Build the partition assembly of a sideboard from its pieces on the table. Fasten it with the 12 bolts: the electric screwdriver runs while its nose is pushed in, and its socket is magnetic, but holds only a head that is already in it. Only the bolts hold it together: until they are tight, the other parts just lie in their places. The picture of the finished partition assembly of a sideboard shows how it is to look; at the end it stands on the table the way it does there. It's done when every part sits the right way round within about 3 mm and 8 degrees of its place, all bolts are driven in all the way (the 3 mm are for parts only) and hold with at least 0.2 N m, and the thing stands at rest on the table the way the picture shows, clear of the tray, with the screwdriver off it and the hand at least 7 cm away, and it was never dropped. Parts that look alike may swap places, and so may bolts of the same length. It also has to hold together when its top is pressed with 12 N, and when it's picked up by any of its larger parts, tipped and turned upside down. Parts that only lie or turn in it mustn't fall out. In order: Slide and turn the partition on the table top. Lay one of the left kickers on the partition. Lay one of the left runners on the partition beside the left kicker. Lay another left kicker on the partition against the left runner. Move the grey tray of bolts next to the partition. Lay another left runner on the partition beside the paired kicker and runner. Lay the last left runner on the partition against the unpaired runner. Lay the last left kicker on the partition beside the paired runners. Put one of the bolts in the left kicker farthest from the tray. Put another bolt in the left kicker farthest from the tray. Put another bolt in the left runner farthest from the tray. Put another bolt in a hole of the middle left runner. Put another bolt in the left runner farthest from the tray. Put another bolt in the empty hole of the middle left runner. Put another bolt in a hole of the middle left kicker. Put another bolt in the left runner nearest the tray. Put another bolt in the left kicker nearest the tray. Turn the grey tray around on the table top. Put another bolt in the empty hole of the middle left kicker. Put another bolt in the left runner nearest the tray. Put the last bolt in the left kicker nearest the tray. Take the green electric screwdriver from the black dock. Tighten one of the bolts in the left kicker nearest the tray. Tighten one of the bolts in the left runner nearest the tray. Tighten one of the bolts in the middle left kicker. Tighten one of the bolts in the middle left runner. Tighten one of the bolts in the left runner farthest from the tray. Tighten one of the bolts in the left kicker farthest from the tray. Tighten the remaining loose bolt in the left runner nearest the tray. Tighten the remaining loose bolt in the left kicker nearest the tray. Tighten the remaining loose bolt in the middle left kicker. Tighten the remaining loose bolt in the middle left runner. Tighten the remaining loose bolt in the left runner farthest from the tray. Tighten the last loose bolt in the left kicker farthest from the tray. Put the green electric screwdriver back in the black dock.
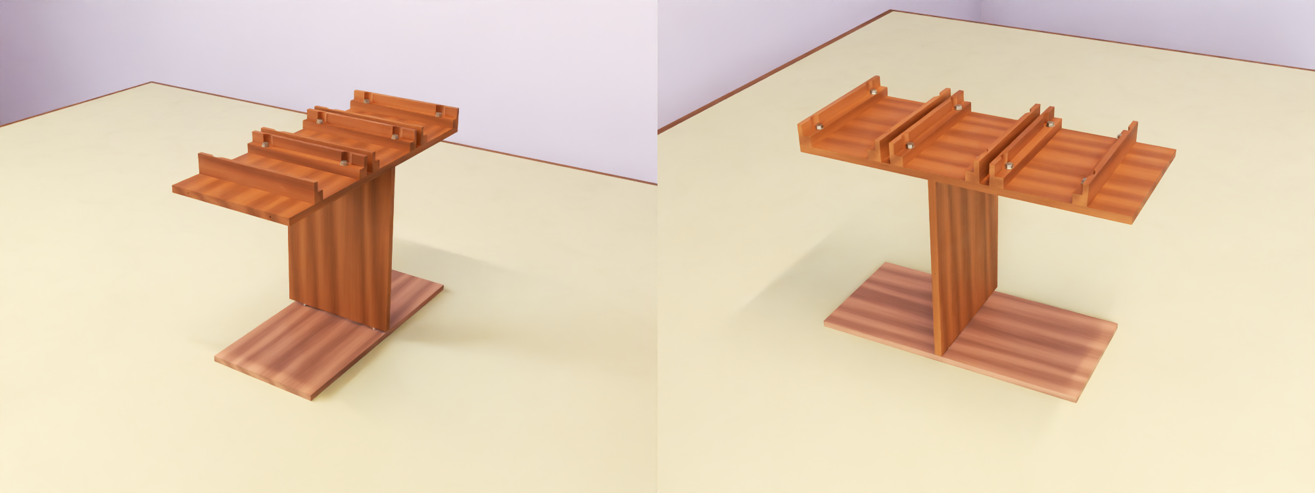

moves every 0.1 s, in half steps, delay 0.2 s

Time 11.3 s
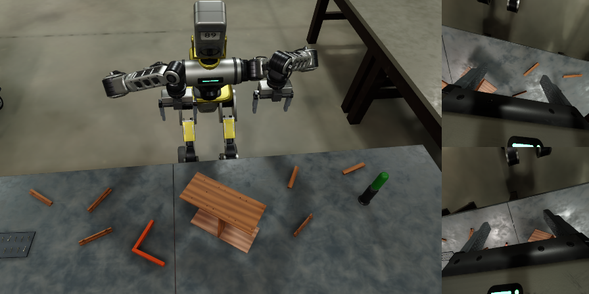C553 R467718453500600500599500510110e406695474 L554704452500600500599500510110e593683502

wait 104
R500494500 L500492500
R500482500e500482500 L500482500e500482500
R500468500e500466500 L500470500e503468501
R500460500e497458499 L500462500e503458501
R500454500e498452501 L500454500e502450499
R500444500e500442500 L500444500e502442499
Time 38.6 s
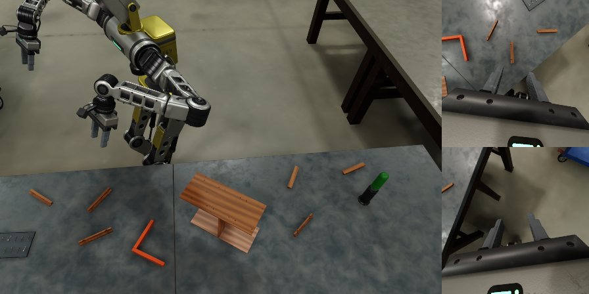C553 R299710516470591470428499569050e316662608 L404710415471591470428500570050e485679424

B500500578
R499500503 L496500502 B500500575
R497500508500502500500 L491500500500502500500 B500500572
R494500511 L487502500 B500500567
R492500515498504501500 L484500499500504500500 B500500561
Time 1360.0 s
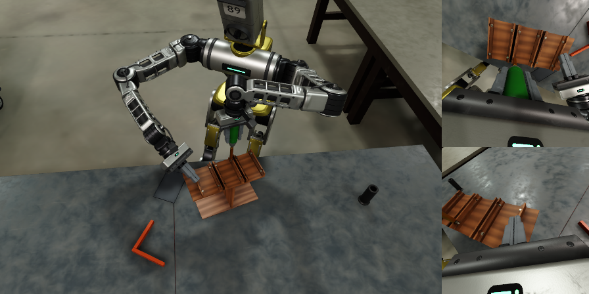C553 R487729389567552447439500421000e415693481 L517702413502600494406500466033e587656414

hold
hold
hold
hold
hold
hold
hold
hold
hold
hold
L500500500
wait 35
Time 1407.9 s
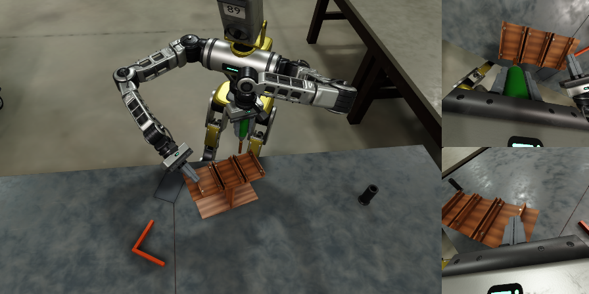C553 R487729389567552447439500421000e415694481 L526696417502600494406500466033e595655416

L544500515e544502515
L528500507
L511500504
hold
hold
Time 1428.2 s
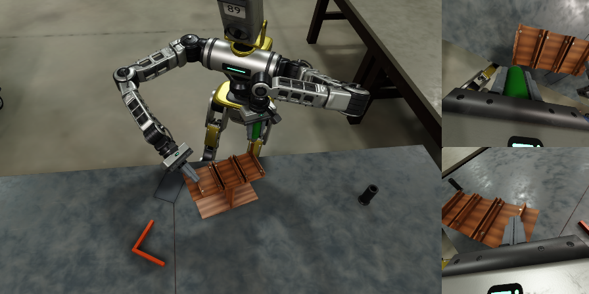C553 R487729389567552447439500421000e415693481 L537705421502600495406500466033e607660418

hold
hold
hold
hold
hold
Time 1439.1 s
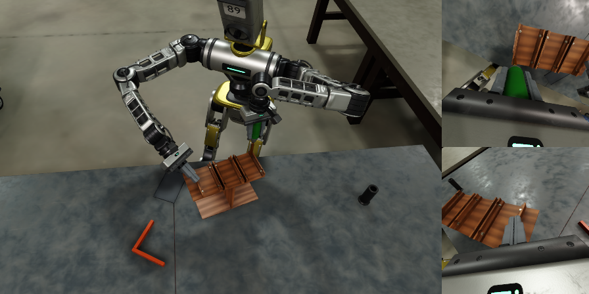C553 R487729388567552447439500421000e415693481 L537705421502600494406500466033e607660418

R499504503 L533468496
R500494500 L557486495
R498480501 L577500490
R495466503 L590510485e580532540
R484462514503502501500 L598516483
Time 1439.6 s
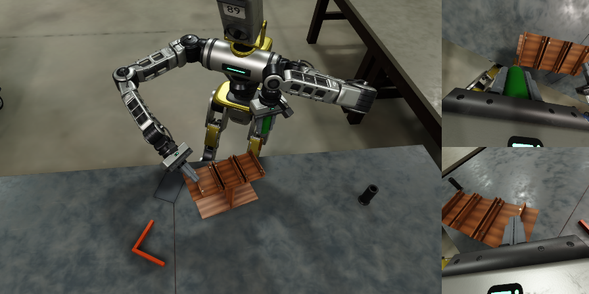C553 R486728389567553448439500421000e415693480 L546697420502600495406500466033e613659421

R473460528508508503500 L605520484
R460464541513516505500 L608520485
R447472551520524506500 L603518485
R435484559528532507500 L601518484
R428490564530536508540 L602518481
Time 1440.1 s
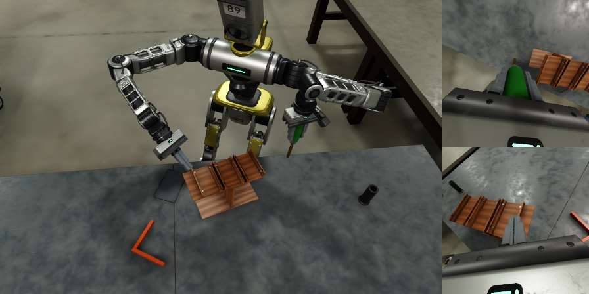C553 R479718396561559447432504427000e411684486 L574702415501600495406499466033e636672436

R437494558528534507540 L588514485
R454496544520528506529 L566510489
R465496534515524504500 L550508490
R469496532513522505500 L547506491
R460494541516526506500 L561508489
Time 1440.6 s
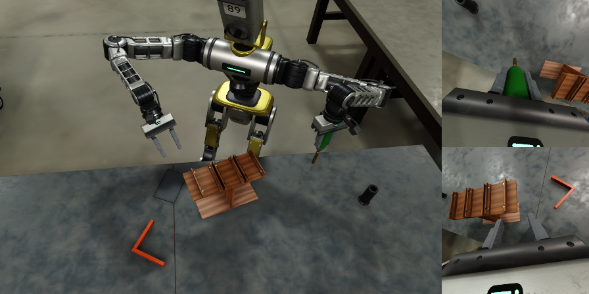C553 R463716410541574447413514453050e406673502 L597706412501600495406499466033e648683452

R443492558519536509500e494480549 L585516484
R430490568522544510500 L601520484e515514557
R425488570520548510500e494492558 L601518486e515500555
R424490569518548511500 L600516487e510488550
R425494570516550510500e497512554 L601518486e507482543
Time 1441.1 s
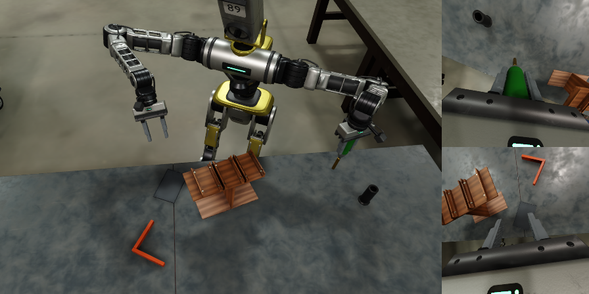C553 R449713425518585450402513486050e404668514 L619710408501600495406499466033e651688464

R432492567512548512500 L602518483e506470537
R442490560510542511500 L600518482e502472523
R454488544507532510500e501508526 L591516482
R468496530505522506500 L584518487e500492504
R482498517504512503500e501510506 L568512490
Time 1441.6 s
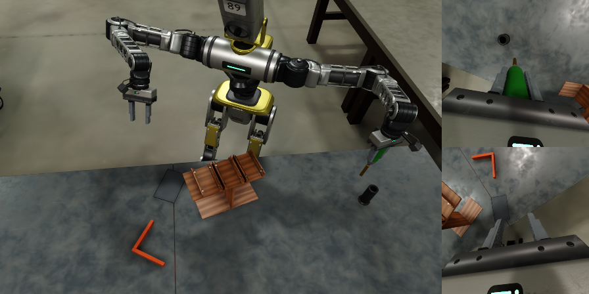C553 R431710442490590458404503529050e403669528 L646715404501600495406499466033e653682475

L545506492e498488496
L521504493
hold
hold
hold
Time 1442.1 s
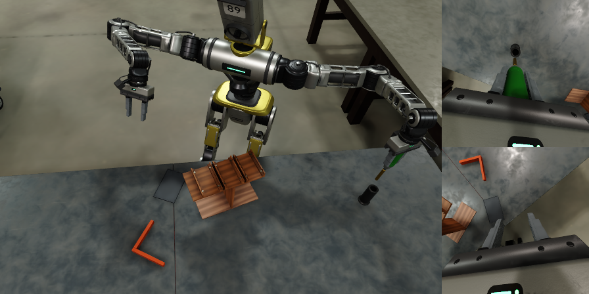C553 R427710445485591460407500537050e403672531 L659718401502600495406500466033e653681474

L500498500
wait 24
L500500500
L499506498
L500512496
L503522492
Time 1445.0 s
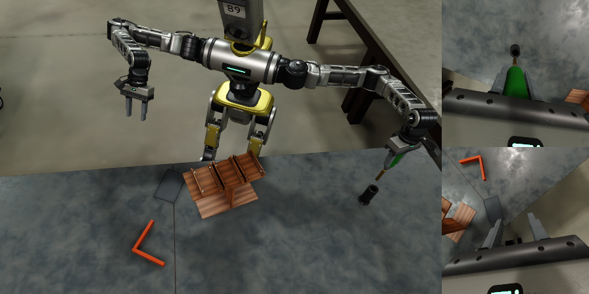C553 R427710445485591461407500537050e403672531 L659719401502600494406500466033e653681474

L506530489
L506536489
L504540489
L502540495
L500540500
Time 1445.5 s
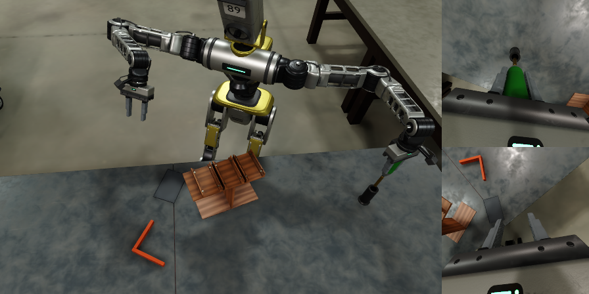C553 R427710445485591461407500537050e403672531 L661727399501600495406500466033e653681473

L500542500
L499544498
L499542498
L500540500
L500540500e499508498
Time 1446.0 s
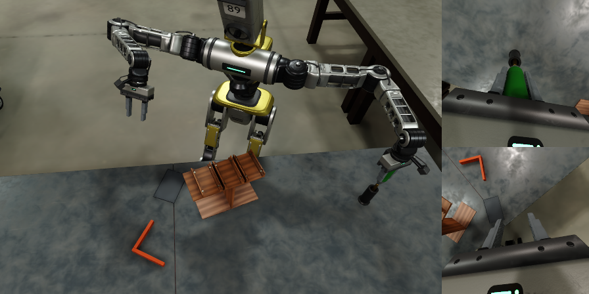C553 R427710445485591461407500537050e403672531 L661739398502600495406500466033e653681473

Re502498499 L500538500
L500532500e500506496
L498524501
L498516501
L498510501
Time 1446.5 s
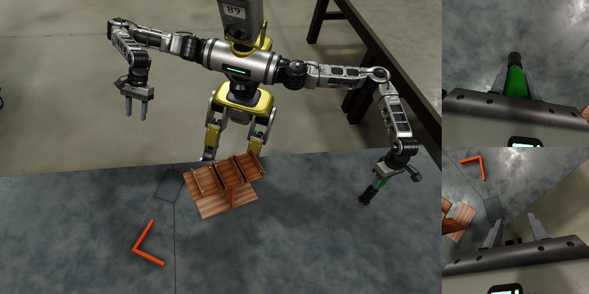C553 R427710445485591460407500537050e403671531 L661750398501600495406500466033e653682472

L498508501
L498506501
L499504498
L499504498
hold
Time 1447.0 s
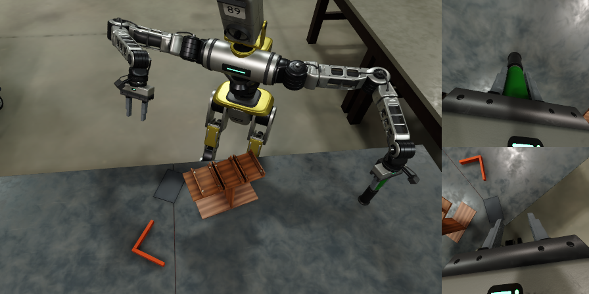C553 R427710445485591460407500537050e403672531 L660753398502600495406500466033e653682471

hold
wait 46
L498502496500500500537
hold
L500502500
hold
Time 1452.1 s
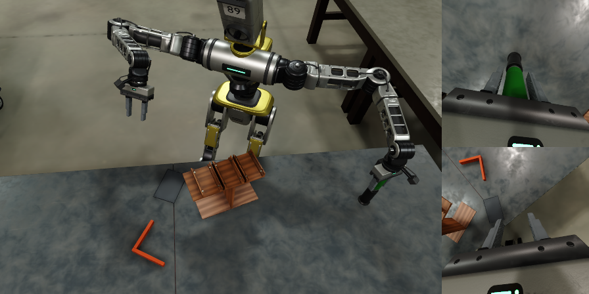C553 R427710445485591460407500537050e403672531 L660753398502600495406500466063e653683471

L501496502
L501488502
L501470502
L502448499
L502428499
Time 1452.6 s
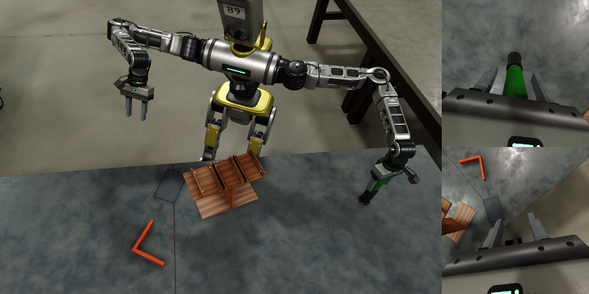C553 R427710445485591461407500537050e403672531 L660751398502600495406500466070e653682471

L500412500
L500408500
L498420501e500504496
L497440499
R500500500 L501462497
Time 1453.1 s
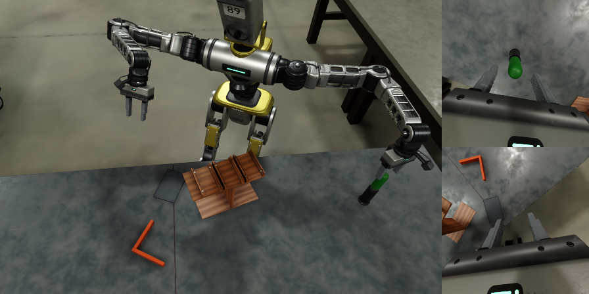C553 R427710445485591460407500537050e403672531 L661730398502600495406500466070e653681473

L503480501
L501492502
L500498500
hold
hold
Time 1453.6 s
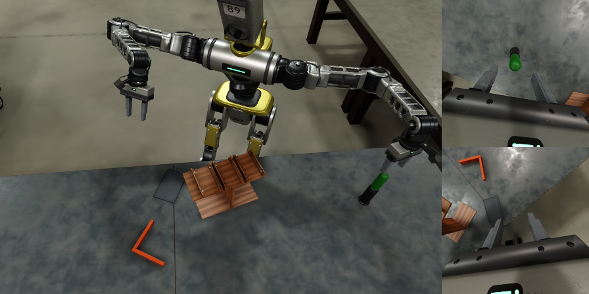C553 R427710445485591461407500537050e403671531 L661722398502600495406500466070e653681471

hold
hold
hold
hold
hold
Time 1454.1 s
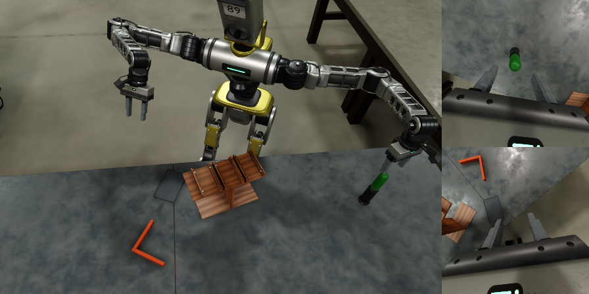C553 R427710445485591460407500537050e403671531 L661722398502600495406500466070e653681471

hold
hold
hold
hold
hold
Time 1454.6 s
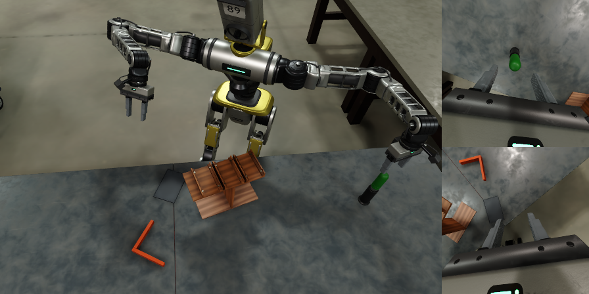C553 R427710445485591460407500537050e403671531 L661722398502600495406500466070e653681471

done
